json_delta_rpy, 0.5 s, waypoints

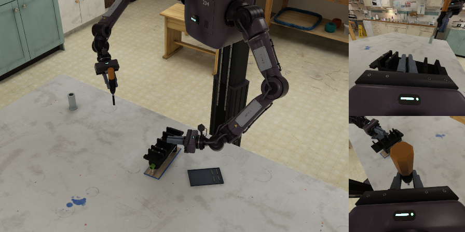R 487 -221 238, 20 74 -64, 97 -26 0, 28. L 437 166 130, 65 -76 -7, -76 -65 -1, 6. Base. Camera 1302 1258 1332, -50 -62 -61, -78 62 1

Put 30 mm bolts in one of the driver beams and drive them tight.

{"right": {"position": {"x": -0.1, "y": -0.3, "z": 0.7}, "rotation": {"roll": 0.1, "pitch": 0.1, "yaw": 0.0}, "grip": 0.00}, "left": {"position": {"x": 0.0, "y": 0.0, "z": -3.4}, "grip": 0.19}, "base": {"forward": 0.0, "left": 0.1, "turn_left": 0.0}}
